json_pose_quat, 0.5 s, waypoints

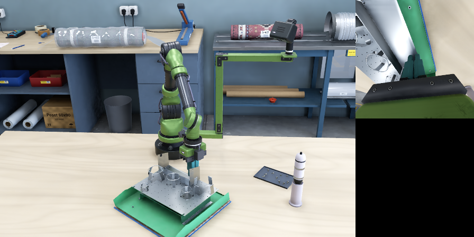R 328 125 94, 5 -1 -100, -71 71 -4, 6. Camera 1553 246 907, -90 -13 -42, -12 99 -4
{"arm": {"position": [0.328, 0.125, 0.094], "rotation": [0.021, -0.382, 0.924, -0.015], "gripper": 0.006}}

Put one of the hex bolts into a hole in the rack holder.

{"arm": {"position": [0.328, 0.125, 0.085], "gripper": 0.021}}
